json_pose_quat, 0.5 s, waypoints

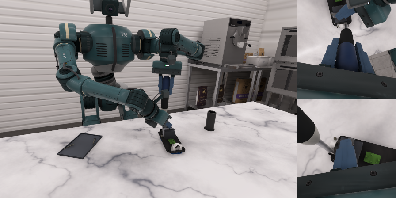R 514 130 60, -19 74 -64, 97 25 0, 0. L 476 128 194, 1 -1 -100, -58 -82 0, 31. Base. Camera 1051 -213 373, -86 40 -31, 41 91 4
{"right": {"position": [0.514, 0.130, 0.060], "rotation": [0.332, -0.555, -0.717, -0.260], "gripper": 0.000}, "left": {"position": [0.476, 0.128, 0.194], "rotation": [0.003, 0.953, -0.304, 0.007], "gripper": 0.031}, "base": [0.000, 0.000, 0.000]}

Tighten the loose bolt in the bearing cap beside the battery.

{"right": {"rotation": [0.333, -0.555, -0.717, -0.259]}, "left": {"position": [0.476, 0.128, 0.188], "gripper": 0.001}}
